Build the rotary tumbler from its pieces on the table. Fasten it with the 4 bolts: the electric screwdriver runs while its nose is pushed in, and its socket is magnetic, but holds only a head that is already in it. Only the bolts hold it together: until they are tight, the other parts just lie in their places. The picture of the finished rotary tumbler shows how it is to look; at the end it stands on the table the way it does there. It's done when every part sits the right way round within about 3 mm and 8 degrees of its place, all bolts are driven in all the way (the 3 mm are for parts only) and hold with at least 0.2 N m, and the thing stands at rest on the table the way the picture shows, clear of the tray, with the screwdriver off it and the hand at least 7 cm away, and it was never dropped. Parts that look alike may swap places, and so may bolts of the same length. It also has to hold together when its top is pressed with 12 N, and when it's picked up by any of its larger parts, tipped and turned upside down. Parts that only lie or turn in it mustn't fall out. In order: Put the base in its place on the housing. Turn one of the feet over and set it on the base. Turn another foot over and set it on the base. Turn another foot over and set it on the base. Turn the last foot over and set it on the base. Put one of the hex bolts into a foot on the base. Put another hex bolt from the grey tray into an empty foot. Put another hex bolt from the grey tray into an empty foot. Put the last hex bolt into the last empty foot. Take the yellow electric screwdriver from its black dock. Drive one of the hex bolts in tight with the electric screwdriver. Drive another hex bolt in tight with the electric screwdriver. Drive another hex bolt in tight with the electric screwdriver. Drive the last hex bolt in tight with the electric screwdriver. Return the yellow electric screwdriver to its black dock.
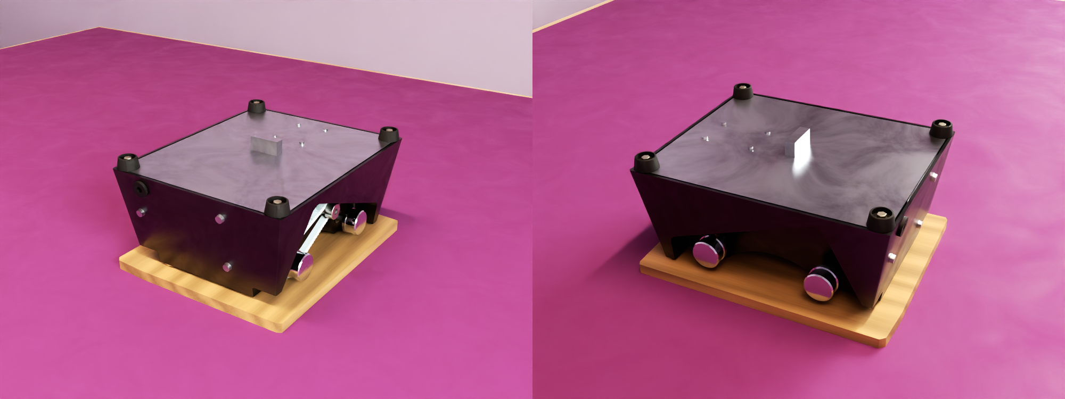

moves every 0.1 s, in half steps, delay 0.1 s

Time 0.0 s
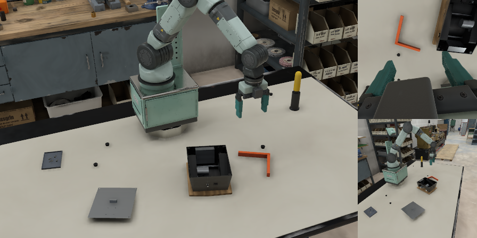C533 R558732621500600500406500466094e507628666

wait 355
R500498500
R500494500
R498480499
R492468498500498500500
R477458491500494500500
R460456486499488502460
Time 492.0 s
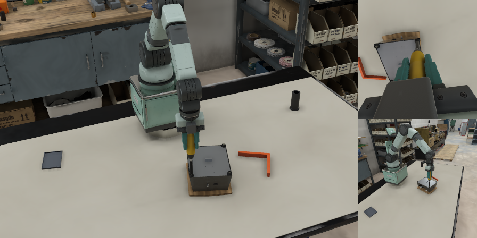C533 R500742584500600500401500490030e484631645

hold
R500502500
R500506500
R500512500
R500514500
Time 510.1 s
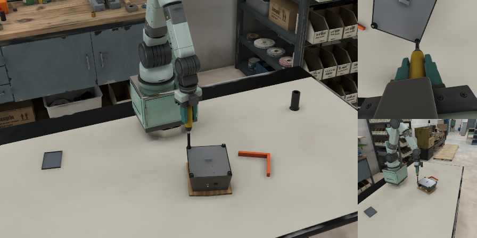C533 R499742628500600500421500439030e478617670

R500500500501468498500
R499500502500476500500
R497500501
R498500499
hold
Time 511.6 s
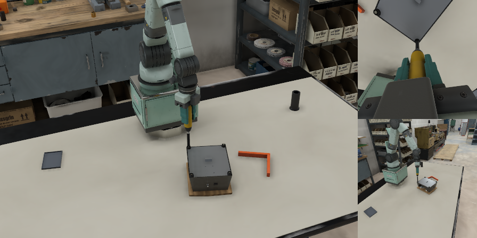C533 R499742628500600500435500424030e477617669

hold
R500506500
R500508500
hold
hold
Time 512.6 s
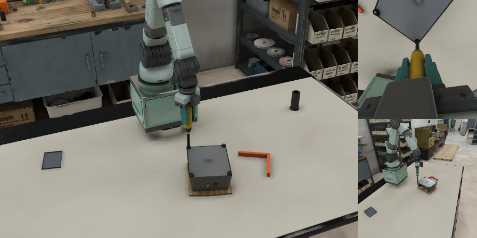C533 R499743628500600500435500424030e477617669

hold
hold
hold
hold
hold
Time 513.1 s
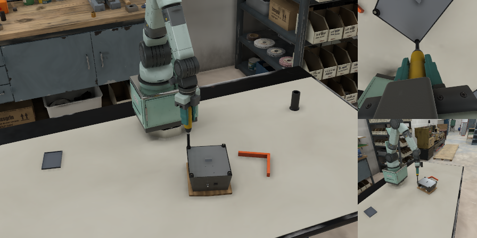C533 R499743628500600500435500424030e477617669

R500508500
hold
hold
hold
hold
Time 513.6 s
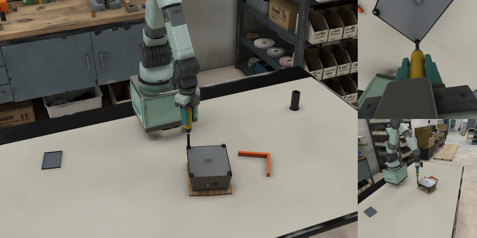C533 R499744628500600500435500424030e477617668

hold
R499508502
hold
hold
hold
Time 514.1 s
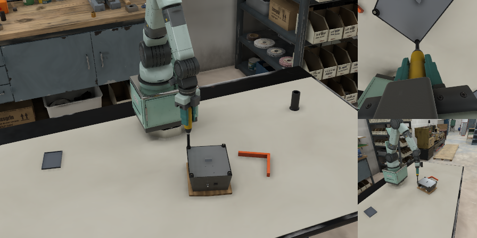C533 R499744628500600500435500424030e477617668

hold
hold
hold
hold
R500508500
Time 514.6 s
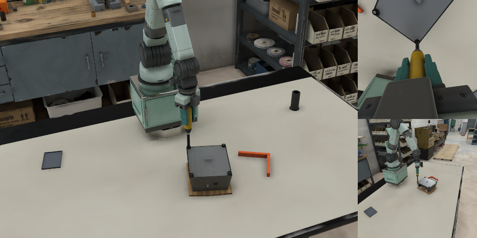C533 R499744628500600500435500424030e477617668

hold
hold
hold
hold
hold
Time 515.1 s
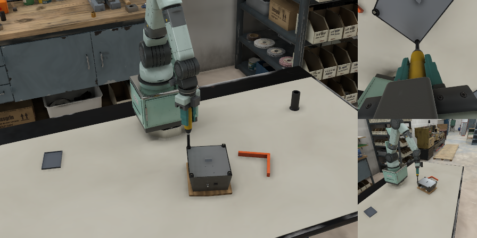C533 R499744628500600500435500424030e477618668

hold
hold
hold
hold
hold
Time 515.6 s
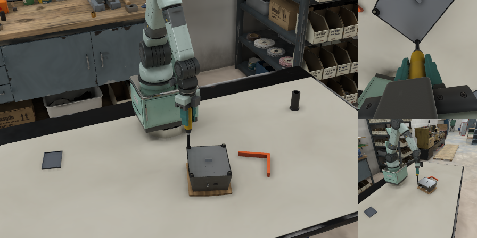C533 R499744628500600500436500423030e477618668

hold
hold
hold
hold
hold
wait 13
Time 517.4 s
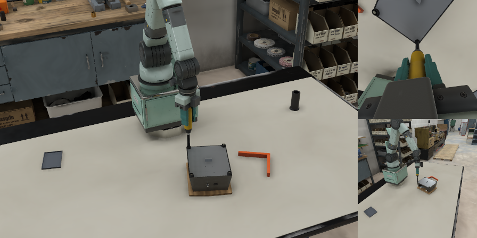C533 R499744628500600500435500424030e477618668

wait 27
R499504502
R499502502
R499498502
R499494502
R499488502
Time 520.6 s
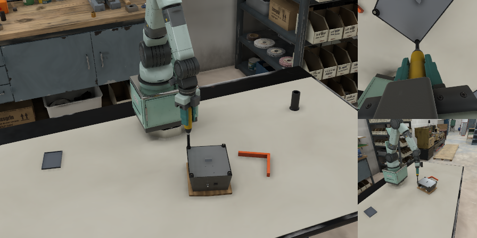C533 R499744628500600500435500424030e477617669

R502478501
R509470501
R526468499
R552470498
R577478499
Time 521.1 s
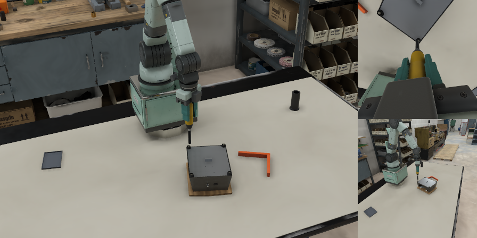C533 R501739628500600500435500424030e476616673

R596488498
R607496500
R604502505
R589508506
R569516505
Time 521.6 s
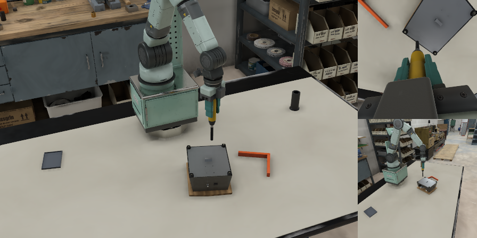C533 R525736628500600500435500424030e486618669

R541516501
R522510499
hold
R500500500
R500500500
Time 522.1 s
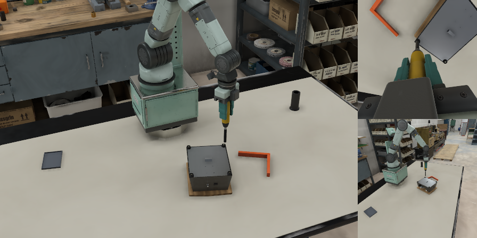C533 R535739629500600500435500424030e492622666

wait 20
R497500501
R495502504
R494504506
R495504504
R495504501
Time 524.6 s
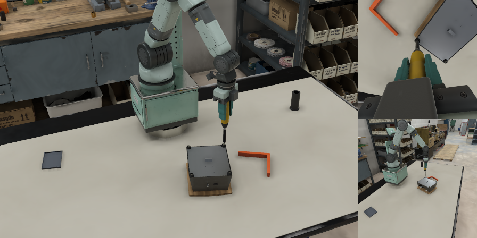C533 R534740630500600500435500424030e492622666

R496504502
R499504502
hold
hold
R500500500
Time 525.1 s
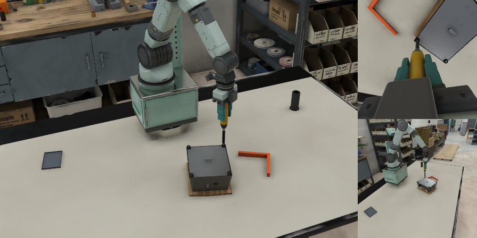C533 R534741630500600500435500424030e492622665

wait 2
R500500500
R500502500
R501502498
hold
R501502498
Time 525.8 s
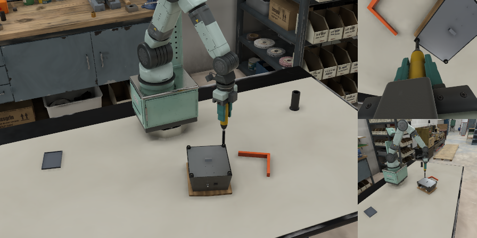C533 R534742630500600500435500424030e492622665

R501500498500498500500
R503500499500492500500
R503500499500482500500
R503500499500472500500
R500500500500464500500
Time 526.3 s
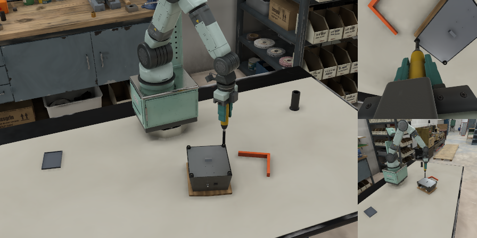C533 R534742630500600500440500420030e492622664

R500498500501460498500
R500498500501460498500
R500500500500460500500
R500500500500460500500
R500500500500460500500
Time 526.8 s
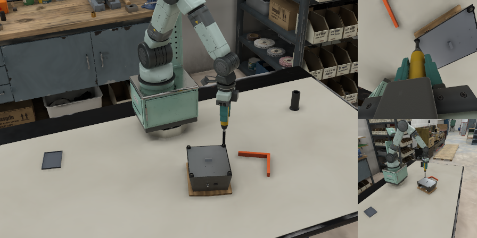C533 R534742630500600501471500404030e491623662

R500498500500460500500
R501500503500464500500
R499500502500470500500
R499500502500482500500
R497500501
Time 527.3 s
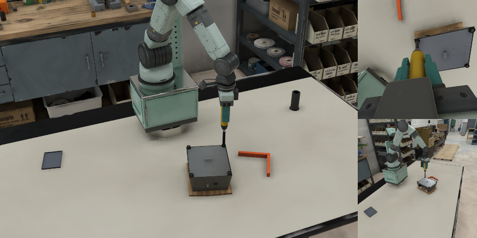C533 R534742630500600500504500400030e489623661

R496500502
hold
hold
hold
hold
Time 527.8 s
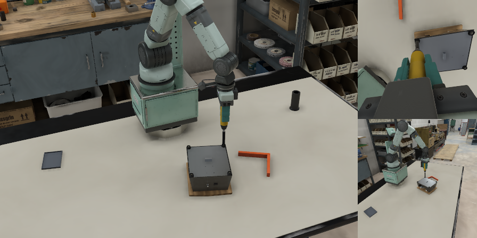C533 R534742630500600500507500400030e489623661

hold
hold
hold
R500504500
R500508500
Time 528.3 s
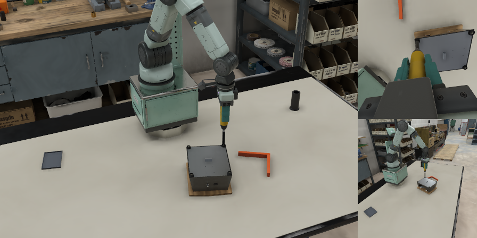C533 R534742630500600500507500400030e489623661

hold
R498508499
hold
hold
R499506502
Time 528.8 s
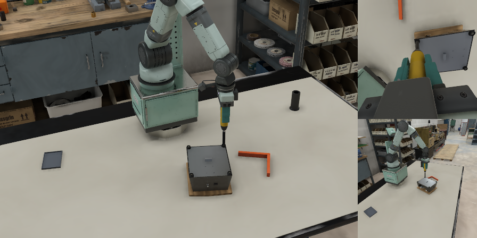C533 R534743630500600500507500400030e489623660

hold
R497508501
hold
R498506499
hold
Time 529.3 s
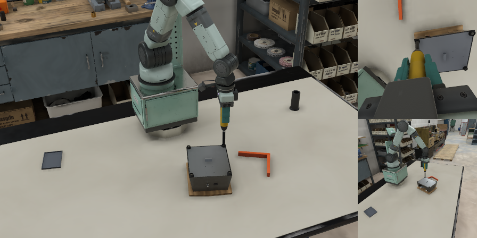C533 R534743630500600500507500400030e489623660

hold
R497508501
hold
hold
hold
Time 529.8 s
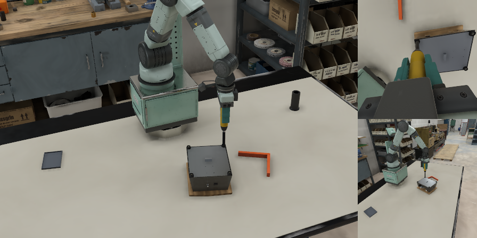C533 R534744630500600500507500400030e489623660

hold
hold
hold
hold
R499508502
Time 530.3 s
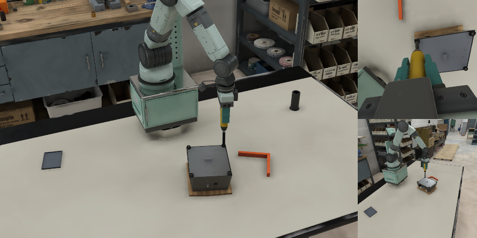C533 R534744630500600500507500400030e489623660

hold
hold
R498506499
hold
hold
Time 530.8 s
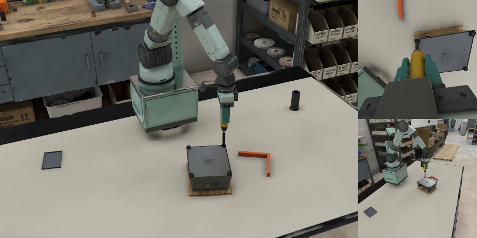C533 R534744630500600500507500400030e489624660

hold
hold
R497508501
hold
hold
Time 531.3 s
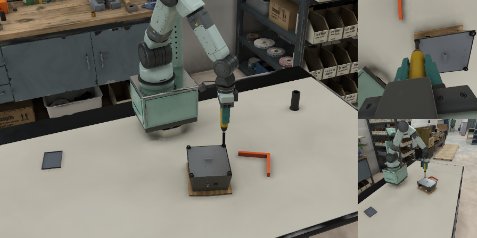C533 R534744630500600500507500400030e489624660

hold
hold
hold
hold
hold
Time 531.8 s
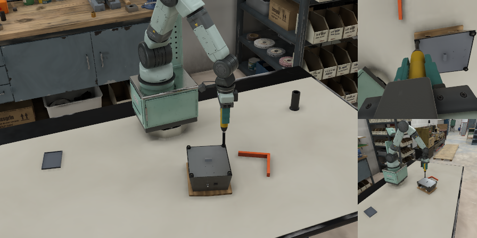C533 R534744630500600500507500400030e489624660

hold
hold
hold
hold
hold
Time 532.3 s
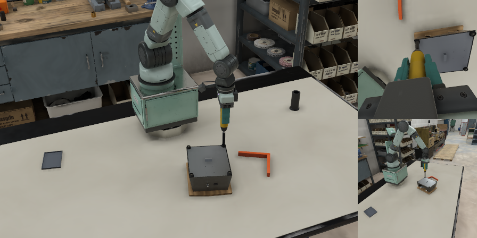C533 R534744630500600500507500400030e489624660

hold
hold
hold
hold
hold
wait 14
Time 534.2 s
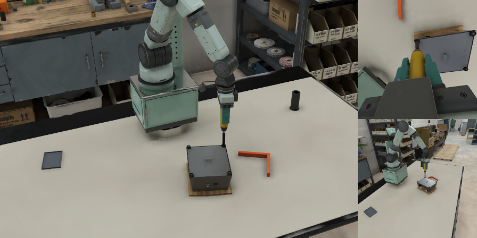C533 R534744630500600500507500400030e490624660

hold
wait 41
R500508500
hold
hold
hold
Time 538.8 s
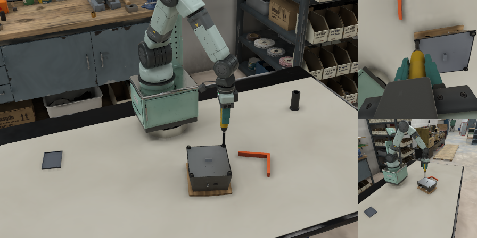C533 R534744630500600500507500400030e490624659

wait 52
R497504501
hold
R496500500
R497494498
R497488498
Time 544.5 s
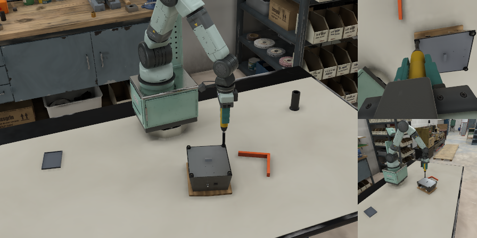C533 R534744630501600501507500400030e489623660

R498482499
R503466506
R516456516500504500500
R534454534500510500500
R550456553500514500500
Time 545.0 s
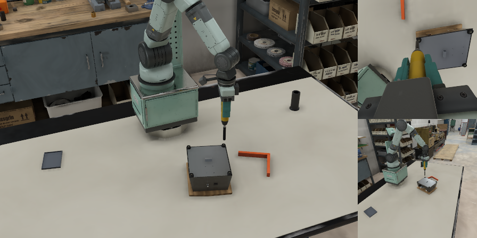C533 R537736633500600501504501400030e488620665

R561462570500518500500
R568468581500520500500
R572474586500520500500
R575478586500518500500
R576482584500518500500
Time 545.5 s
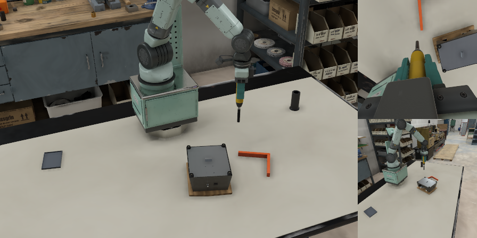C533 R552728652499600500488500401030e492619673

R579486583501518498500
R579490583501518498500
R578492585501518498500
R576494584500518500500
R574494583500518500500
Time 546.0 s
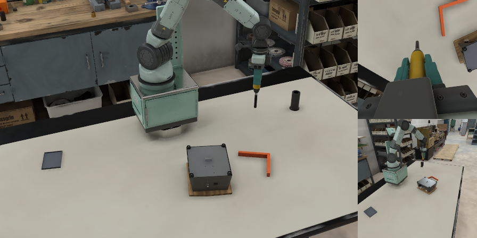C533 R573725674500600500472500404030e503622678

R576494579500516500500
R579494579501516498500
R576498579501516498500
R574502580501516498500
R574504583500518500500
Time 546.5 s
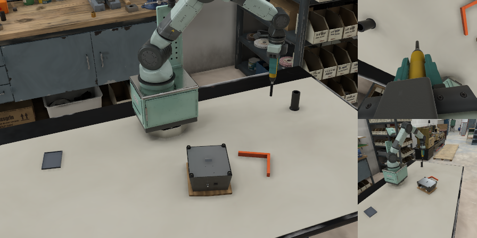C533 R594725697500600501457500410030e521631687

R578504585500518500500
R576508584500516500500
R577512587501516498500
R578516585501518498500
R581520584501518498500
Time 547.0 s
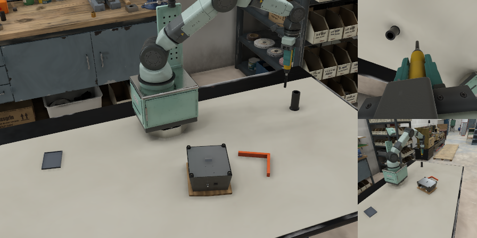C533 R615727719499600501443500418030e539647699

R575534578500514500500
R564546570498510499500
R544558547499508497500
R525564521
R510566506
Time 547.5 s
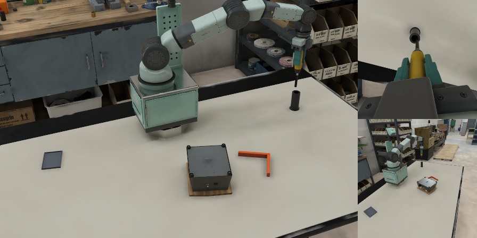C533 R628738733500600500436500423030e550667711

R502562501
R498556499
R500556500
R499552502
R499550502
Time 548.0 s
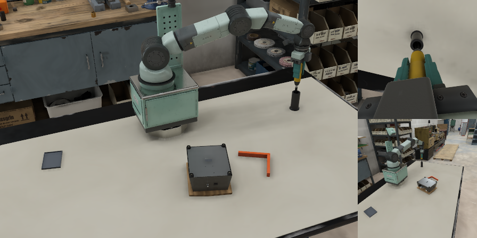C533 R628755734500600500436500423030e552674712

R500542500
R502534501
R503524499
R501518498
R501510498
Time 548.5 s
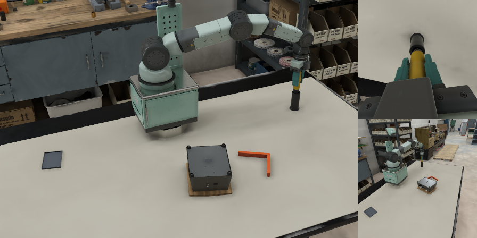C533 R629765734500600500436500423030e554680712

R500506500
hold
hold
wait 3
R497500501501500503522
hold
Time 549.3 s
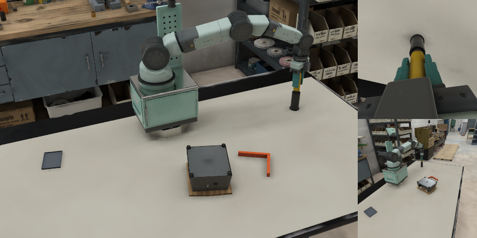C533 R629766734501600500436501423030e554680712

hold
R501500498500500500500
R501500498500500500504
hold
R500500500500500500460
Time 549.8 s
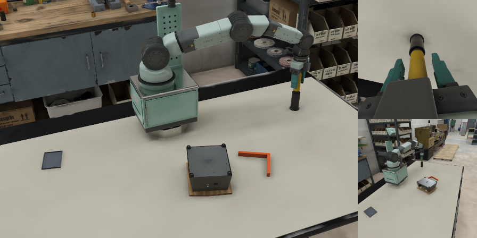C533 R629765734500600501436500423056e554681712

R500494500500500500460
R500484500500500500505
R499460502
R497436501
R498412499
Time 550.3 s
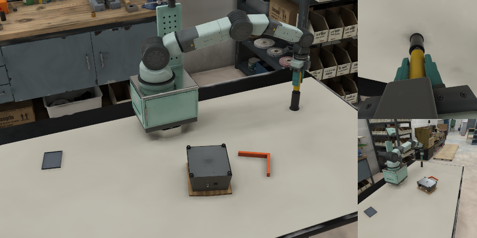C533 R628760734500600501436500423040e553676712

R498408496
R499412497
R499426497
R500452500
R502476501
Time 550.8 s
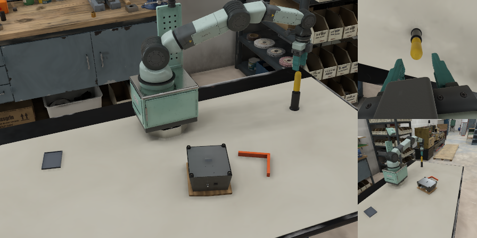C533 R628739733500600501436500423056e550668712

R501492503
hold
R500500500
hold
hold
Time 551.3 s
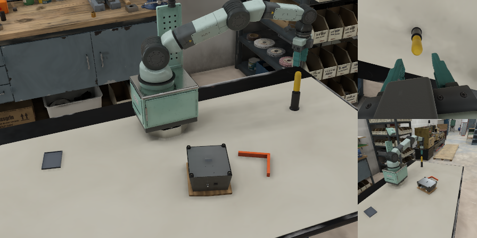C533 R628737734500600501436500423056e550668712

hold
hold
hold
hold
hold
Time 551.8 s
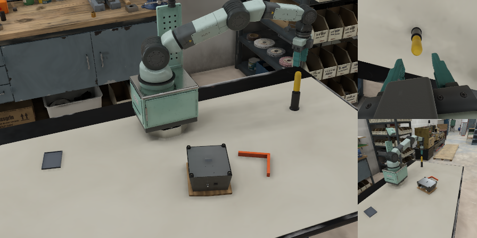C533 R628737734500600501436500423056e550668712

done
